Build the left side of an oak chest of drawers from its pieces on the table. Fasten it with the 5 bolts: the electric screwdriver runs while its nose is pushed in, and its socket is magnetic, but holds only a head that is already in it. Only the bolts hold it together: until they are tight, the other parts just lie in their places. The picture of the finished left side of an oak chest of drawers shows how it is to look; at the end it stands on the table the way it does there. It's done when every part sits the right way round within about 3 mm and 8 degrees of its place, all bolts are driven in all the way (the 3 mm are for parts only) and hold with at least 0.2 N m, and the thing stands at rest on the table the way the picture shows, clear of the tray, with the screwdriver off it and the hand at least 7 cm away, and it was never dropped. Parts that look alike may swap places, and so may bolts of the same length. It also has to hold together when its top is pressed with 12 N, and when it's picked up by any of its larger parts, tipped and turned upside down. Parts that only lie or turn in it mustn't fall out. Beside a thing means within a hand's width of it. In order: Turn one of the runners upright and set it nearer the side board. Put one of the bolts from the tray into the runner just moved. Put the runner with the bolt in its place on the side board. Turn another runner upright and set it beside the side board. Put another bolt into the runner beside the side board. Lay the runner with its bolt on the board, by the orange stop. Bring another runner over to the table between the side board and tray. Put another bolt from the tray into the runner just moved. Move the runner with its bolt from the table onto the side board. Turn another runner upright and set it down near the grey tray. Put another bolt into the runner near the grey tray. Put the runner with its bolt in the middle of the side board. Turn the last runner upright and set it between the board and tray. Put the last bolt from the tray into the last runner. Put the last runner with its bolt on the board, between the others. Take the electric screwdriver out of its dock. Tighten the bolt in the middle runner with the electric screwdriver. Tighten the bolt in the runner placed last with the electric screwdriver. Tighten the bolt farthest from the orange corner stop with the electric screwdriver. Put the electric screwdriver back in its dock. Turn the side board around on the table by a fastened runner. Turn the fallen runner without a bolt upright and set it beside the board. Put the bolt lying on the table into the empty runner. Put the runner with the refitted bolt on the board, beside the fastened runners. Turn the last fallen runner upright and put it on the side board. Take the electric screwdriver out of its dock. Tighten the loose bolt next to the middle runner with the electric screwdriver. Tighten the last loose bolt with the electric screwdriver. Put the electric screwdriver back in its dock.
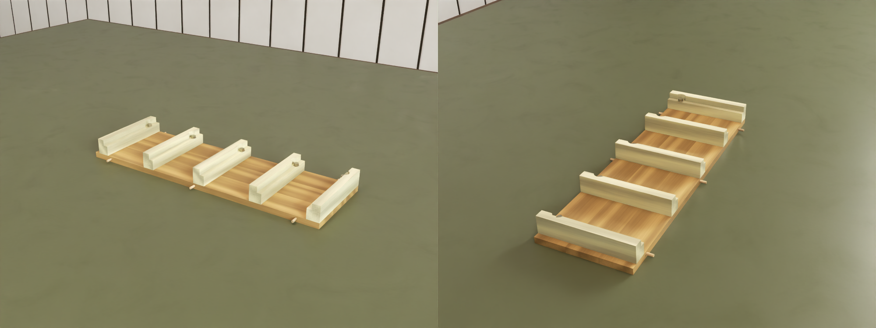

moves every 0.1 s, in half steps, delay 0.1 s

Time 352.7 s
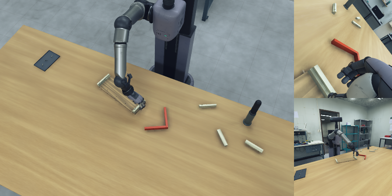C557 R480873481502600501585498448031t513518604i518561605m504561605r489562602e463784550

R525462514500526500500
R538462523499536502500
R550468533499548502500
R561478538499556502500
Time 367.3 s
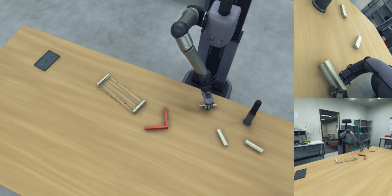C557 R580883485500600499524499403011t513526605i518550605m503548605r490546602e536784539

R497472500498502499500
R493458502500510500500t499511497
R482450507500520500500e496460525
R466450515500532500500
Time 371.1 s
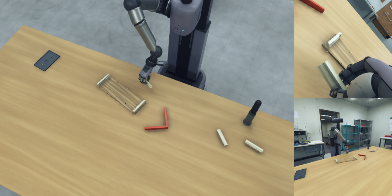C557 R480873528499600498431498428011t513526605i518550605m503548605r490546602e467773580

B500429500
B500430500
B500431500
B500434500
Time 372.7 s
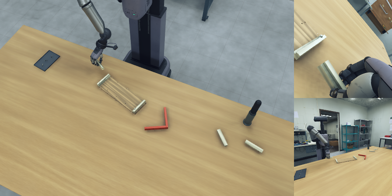C557 R417873558499600498431498428011t513526605i518550605m503548605r490546602e401773611

hold
hold
hold
hold
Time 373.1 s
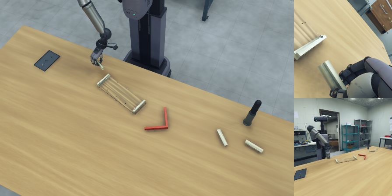C557 R417873558499600498431498428011t513526605i518550605m503548605r490546602e401773611

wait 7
R503506500
R502518497
R502530497
R501538498
R503536500
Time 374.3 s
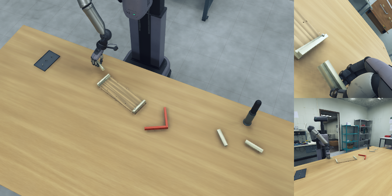C557 R417876558499600498431498428011t513526605i518550605m503548605r490546602e401776609

R503530500
R502522501
R500514500
R500510500
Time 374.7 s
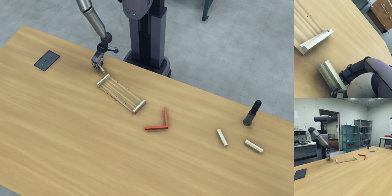C557 R417882558499600498431498428011t512526605i518550605m503548605r490546602e401779607

R502508501
Rt499505498i500497499m500498499r500499500
Rt501500500i500499500m500499500r500499500
Rt500499500i500502500m500502500r500502500
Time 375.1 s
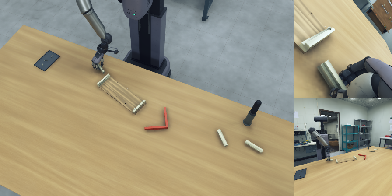C557 R417883558499600498431498428012t512525605i518550605m503548605r489546602e401780606

Rt500498500i500503500m500503500r500503500
Rt500497500i500504500m500505500r500505500
Rt500493500i500508500m500510500r500508500
Rt500495500m500509500r500512500
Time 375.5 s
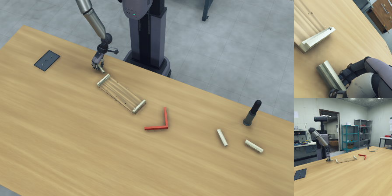C557 R417883558499600498431498428018t513522605i518554605m503552605r490549602e401780606

Rr500509500
Rr500506500
hold
hold
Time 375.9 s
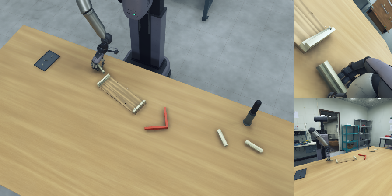C557 R417883558499600498431498428029t513518605i518560605m503560605r489560602e401780606

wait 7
R501496498
R500490500
R500480500
R500470500
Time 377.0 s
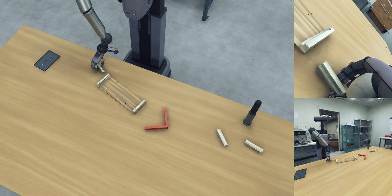C557 R416882558499600498431498428029t513518605i518560605m503560605r489561602e401779607

R502462501
R502458501
R502468501
hold
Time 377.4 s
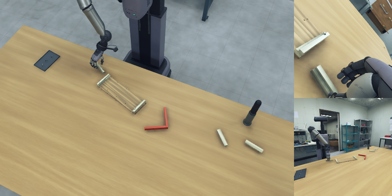C557 R416876558499600498431498428029t513518605i518560605m503560605r489561602e401774610

hold
hold
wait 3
Rt500498500i500504501m500498499
Rt500490501i499513502m500486490r500491496
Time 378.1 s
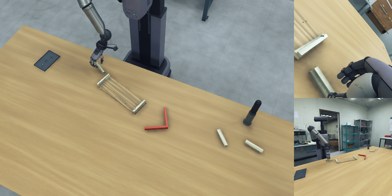C557 R416875558499600498431498428030t513518605i518561605m503560605r489561602e401774610

Rt500479500i497522500m501480476r501478482
Rt500475499i495523498m502480463r502474465
Rt500480498i496517497m501491470r502483462
Rm501498483r501495473
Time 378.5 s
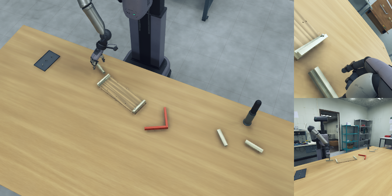C557 R416875558499600498431498428056t513493604i513587605m505537569r491533569e401774610

Rm500500493r500500490
Rr500500495
Rr500500497
hold
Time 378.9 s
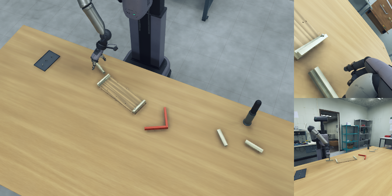C557 R416875558499600498431498428061t513489603i513588604m505537563r491533557e401774610

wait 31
Rt500504501i500498501
R493492502500498500500t501510499i500491499
R484482505498496499500t500514495i500488494
R462476507498494496500t500515488i500487488
